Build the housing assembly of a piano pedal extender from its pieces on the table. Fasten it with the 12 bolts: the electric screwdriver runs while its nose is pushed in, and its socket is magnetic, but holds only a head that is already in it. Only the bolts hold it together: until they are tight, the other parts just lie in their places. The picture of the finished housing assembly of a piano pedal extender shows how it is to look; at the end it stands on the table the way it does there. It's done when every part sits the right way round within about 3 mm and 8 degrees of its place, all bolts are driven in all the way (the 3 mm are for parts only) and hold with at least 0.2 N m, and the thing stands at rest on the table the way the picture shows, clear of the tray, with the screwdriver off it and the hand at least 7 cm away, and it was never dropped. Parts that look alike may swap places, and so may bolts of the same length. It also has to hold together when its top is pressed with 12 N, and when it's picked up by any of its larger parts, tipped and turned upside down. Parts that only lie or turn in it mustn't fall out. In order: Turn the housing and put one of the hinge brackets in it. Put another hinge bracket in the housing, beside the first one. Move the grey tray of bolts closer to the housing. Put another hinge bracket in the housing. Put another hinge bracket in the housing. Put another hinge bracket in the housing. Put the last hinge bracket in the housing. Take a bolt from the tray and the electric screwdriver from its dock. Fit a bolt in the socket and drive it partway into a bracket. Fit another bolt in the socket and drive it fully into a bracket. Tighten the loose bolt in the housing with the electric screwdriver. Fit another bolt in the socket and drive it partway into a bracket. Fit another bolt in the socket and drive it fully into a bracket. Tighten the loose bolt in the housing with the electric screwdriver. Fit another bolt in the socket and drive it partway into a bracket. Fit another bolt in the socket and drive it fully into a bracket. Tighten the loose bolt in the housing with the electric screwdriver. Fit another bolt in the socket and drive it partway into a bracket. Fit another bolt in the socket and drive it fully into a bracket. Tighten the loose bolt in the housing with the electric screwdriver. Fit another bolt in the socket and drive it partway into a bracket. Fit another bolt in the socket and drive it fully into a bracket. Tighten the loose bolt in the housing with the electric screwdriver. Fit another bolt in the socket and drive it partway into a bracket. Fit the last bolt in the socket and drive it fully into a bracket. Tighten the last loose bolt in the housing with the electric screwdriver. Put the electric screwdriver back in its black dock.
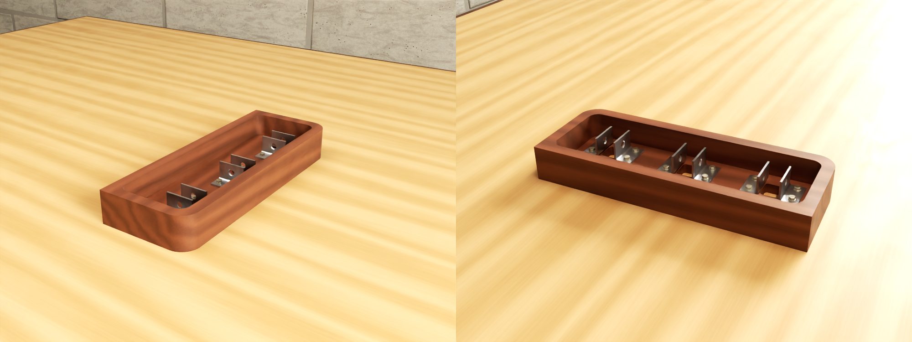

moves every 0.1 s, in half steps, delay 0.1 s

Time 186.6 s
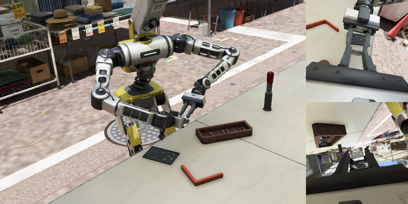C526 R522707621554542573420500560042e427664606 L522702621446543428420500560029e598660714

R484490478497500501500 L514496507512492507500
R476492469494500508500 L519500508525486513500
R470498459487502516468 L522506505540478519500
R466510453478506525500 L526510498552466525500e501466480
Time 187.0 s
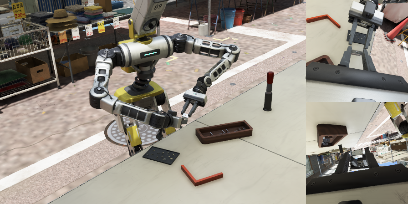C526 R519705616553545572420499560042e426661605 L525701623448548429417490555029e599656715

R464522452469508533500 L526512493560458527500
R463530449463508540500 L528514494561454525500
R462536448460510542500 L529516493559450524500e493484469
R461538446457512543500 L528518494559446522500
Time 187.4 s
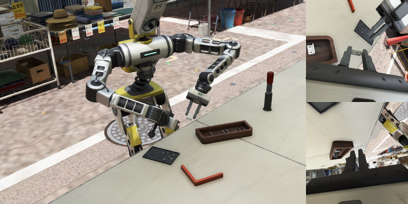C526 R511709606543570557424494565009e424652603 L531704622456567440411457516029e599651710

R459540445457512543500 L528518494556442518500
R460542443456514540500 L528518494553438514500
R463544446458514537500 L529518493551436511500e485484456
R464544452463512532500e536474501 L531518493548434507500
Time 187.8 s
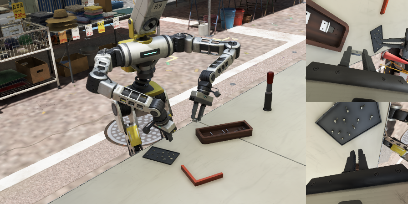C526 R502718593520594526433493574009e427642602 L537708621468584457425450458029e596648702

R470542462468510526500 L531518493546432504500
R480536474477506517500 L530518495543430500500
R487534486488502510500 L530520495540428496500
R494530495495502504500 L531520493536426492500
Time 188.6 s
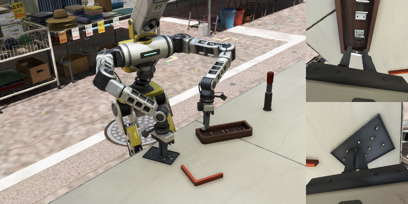C526 R495732584500600500440500580009e435641602 L550717618496600495509495401029e585645683

L505538496504490497500
L502536496501496498500
L501528498
L501520498
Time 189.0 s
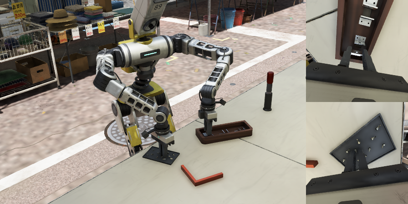C526 R495733584500600500440500580009e436641602 L551725617500600500521500402029e582649679

L501512498
hold
hold
hold
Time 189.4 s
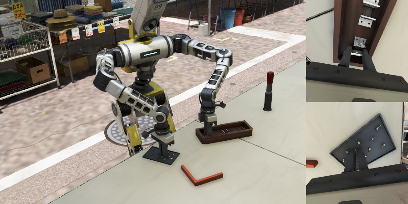C526 R495733584500600500440500580009e436641602 L551728617500600500521500402029e581651679

hold
hold
hold
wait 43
R500500500500500500497
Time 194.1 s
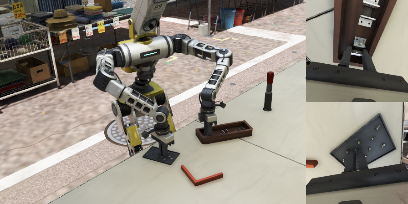C526 R495733584500600500440500580009e436641602 L551728617500600500521500402029e581651679

hold
hold
R500500500500500500497
hold
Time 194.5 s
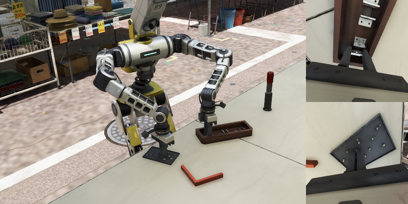C526 R495733584500600500440500580002e436641602 L551728617500600500521500402029e581651679

hold
hold
hold
R500500500500500500507
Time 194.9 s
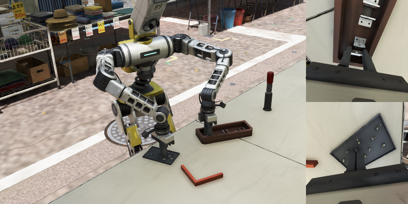C526 R495733584500600500440500580002e436641602 L551728617500600500521500402029e581651679

hold
hold
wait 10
R500498500
R500492500 L501504498
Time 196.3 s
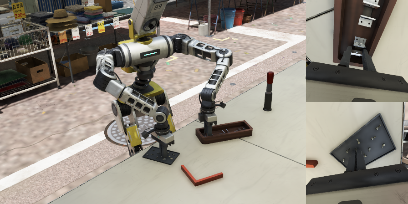C526 R495733584500600500440500580002e436641602 L551728617500600500521500402029e581651679

R502484501500498500500 L500506496
R504476502502488496500
R506472505503476495500
R513472509506460489500
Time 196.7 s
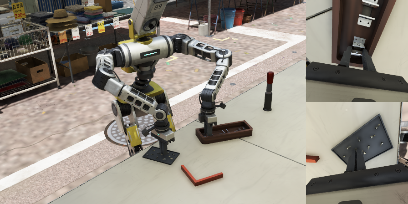C526 R495729584501600501435500576002e434639602 L551729616500600500521500402029e581651679

R520474513507446486500
R523480517509434482500
R524484519507428479500
R522486518503426477500
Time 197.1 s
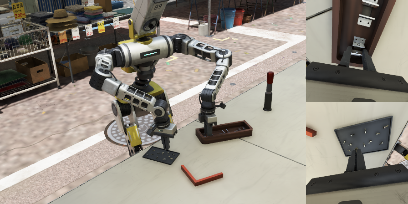C526 R500723588512599511407508535002e430641602 L551729616500600500521500402029e581651679

R523486517502424474500
R523486517501426471500
R525486517498426470500
R525486517494428468500
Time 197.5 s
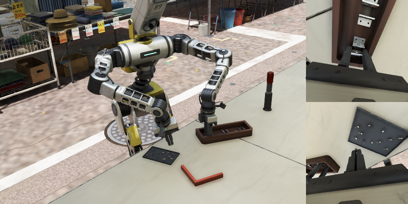C526 R505721592522595520404525487002e428644602 L551729616500600500521500402029e581651679

R522488518494430465500
R522488518492430464500
R523488517490430463500
R523488517487432459500
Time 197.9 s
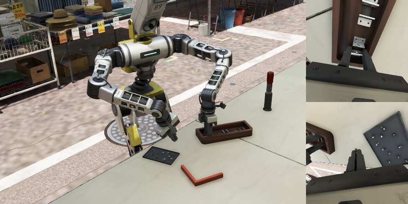C526 R511717596534588531440546435002e426651603 L551729616500600500521500402029e581651679

R524488519486434459500
R523490517482436457500
R523490517481438454500
R521490516480440451500e498524504
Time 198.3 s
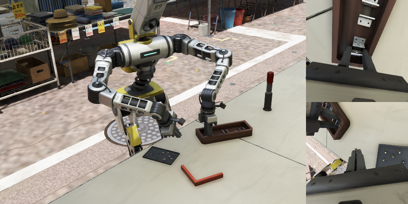C526 R515715599543581539487549414002e425655603 L551729616500600500521500402029e581651679

R521492516479442450500
R522492518476444451500
R524492519474446450500
R520492517477452454500
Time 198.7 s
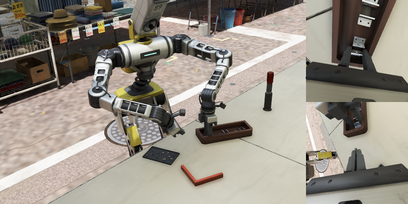C526 R520713603553570548541528413002e425661605 L551729616500600500521500402029e581652679

R518494514480462460500
R511496508485474469500
R506498505490484481500
R504498502496492491500
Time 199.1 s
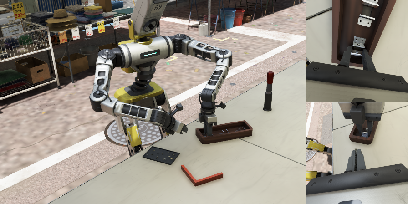C526 R523712606558562553566502425002e426667606 L551729616500600500521500402029e581652679

hold
hold
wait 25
L500502500500500500504
hold
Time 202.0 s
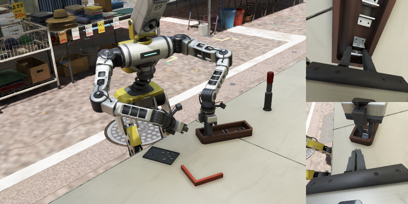C526 R524712606558561553568500426002e427668607 L551729616500600500521500402029e581652679

hold
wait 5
L500498500
L500496500
L500492500
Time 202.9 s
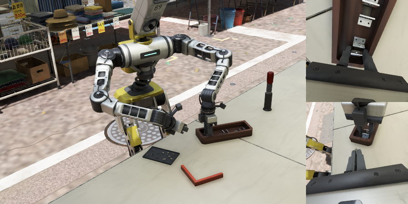C526 R524712606558561553568500426002e427668607 L551729616500600500521500402033e581652679

L500484500
L502474501e504480502
L504462502
L508454506500498500500
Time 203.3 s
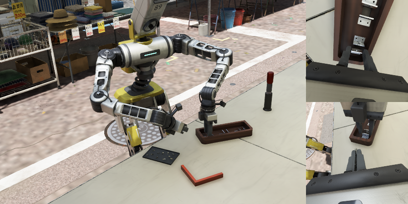C526 R524712606558561553568500426002e427667607 L551725616500600500521500402033e581649679

L522450518502496501500
L537448528500494500500
L555450542500492500500
L568454551502490501533
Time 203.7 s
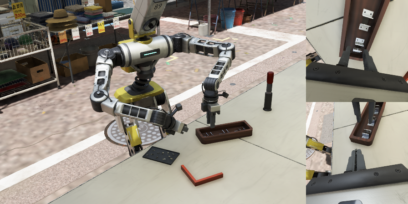C526 R524712606558561553568500426002e427667607 L558713621500600499525499403033e589642687

L576456553502488501500
L576456553500486500500
L575456555500488500500
L576456558500488500500
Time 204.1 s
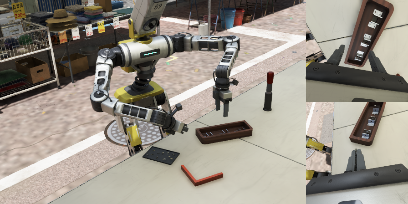C526 R524712606558561553568500426002e427667607 L572704631500600499533500405066e595639699

L575458560502488501500
L578458559502488501500
L579460560501488498500
L581462561501486498500e507488565
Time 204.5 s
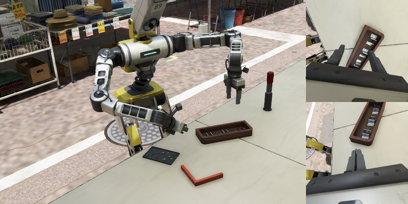C526 R524712606558561553568500426002e427667607 L589695644499600499541500409066e600636716

L579464560500486500500
L579468560502488501500
L581470561503488499500
L581472561501486498500
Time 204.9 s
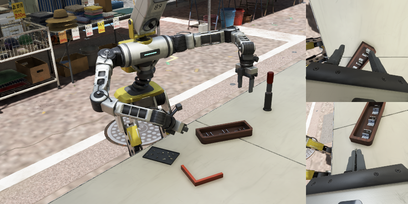C526 R524712606558561553568500426002e427667607 L607687658499600500550500413066e601634730

L583474562500486500500
L586476563500486500500
L586476563501486498500
L583476562501488498500
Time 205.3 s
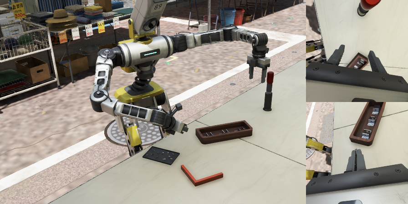C526 R524712606558561553568500426002e427667607 L626681671499600499559500419066e601635738

L574484552500488500500
L564494545500490500500
L547512531501492498500
L529528522
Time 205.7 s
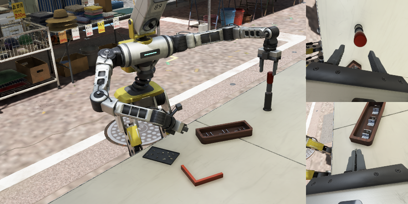C526 R524712606558561553568500426002e427667607 L642677683499600499566500424066e601635741

L514540512
L503548504
L501552498
L503552499
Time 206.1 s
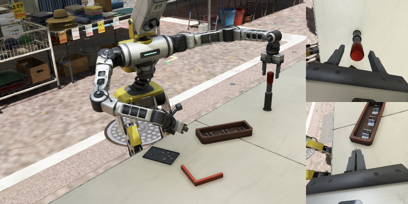C526 R524712606558561553568500426002e427667607 L646685686500600500567500426066e601637742

L501548503e499504502
L498540504
L499528502
L498520499
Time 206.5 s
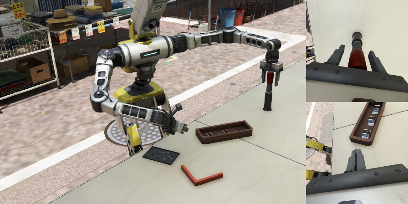C526 R524712606558561553568500426002e427667607 L646696686500600500567500426066e601639742

L499510497
hold
L500500500
hold
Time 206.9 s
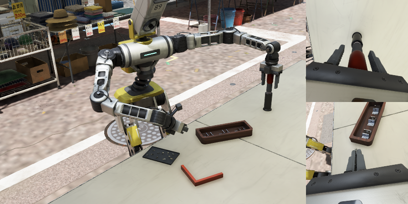C526 R524712606558561553568500426002e427667607 L646698686500600500567500426066e601639742

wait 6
L500500500500500500460
L500500500500500500460
L500500500500500500460
L499500502500500500490
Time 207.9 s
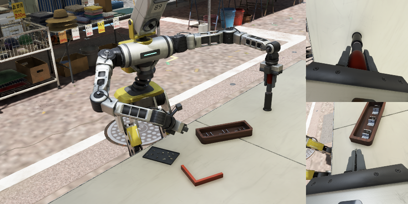C526 R524712606558561553568500426002e427667607 L646698686500600500567500426035e601639742

L499500502500500500490
L500500500502500501490
hold
hold
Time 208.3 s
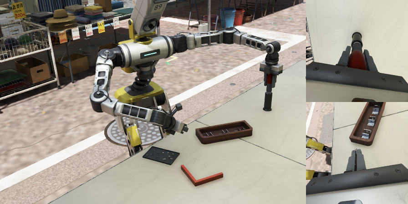C526 R524712606558561553568500426002e427667607 L646698686500600500567500426035e601639742

L499500502
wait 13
L500496500
L500488500
L498472499
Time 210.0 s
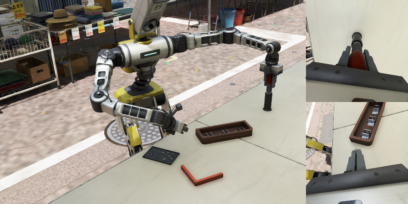C526 R524712606558561553568500426002e427667607 L646698686500600501567500426035e601639742

L499458497
L497442496
L497430496
L500420496
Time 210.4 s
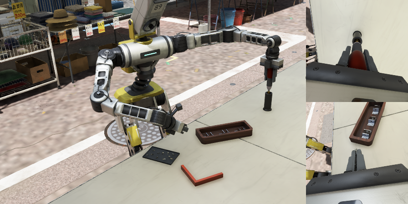C526 R524712606558561553568500426002e427667607 L646688686500600500567500426035e601638742

L502416496
L494418495497504501500
L481426492497510501500
L465442481496520503500
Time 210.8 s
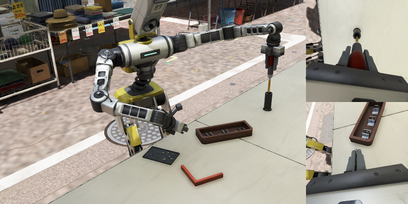C526 R524712606558561553568500426002e427667607 L645671685500600499565500424035e601634740

L447460468495528504500
L432480457493536505500e499492502
L422490450490542506500
L420492451490544506500
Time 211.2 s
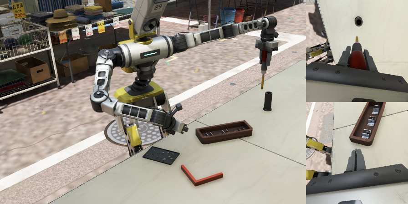C526 R524712606558561553568500426002e427667607 L632663677496600495546498411035e600631739

L420492454490546506500
L419494455488546505500
L419494453486544504500
L417496452487544502500
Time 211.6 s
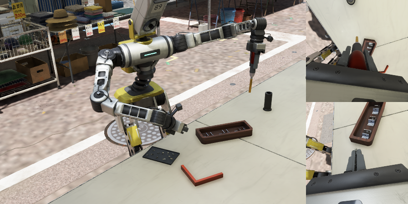C526 R524712606558561553568500426002e427667607 L615662667490599490513491401035e600631739

L417500452487544502500e501492485
L417502452486544502500
L419502453484544501500
L420506451484544501500
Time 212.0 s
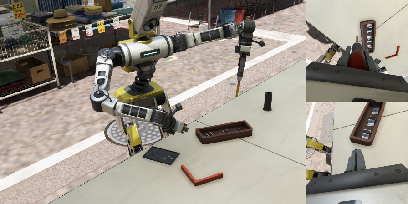C526 R524712606558561553568500426002e427667607 L596662657485598484480481404035e601630735

L419506448484544501500
L416508449484542501500
L415510451482542500500e497494462
L418512450481542497500
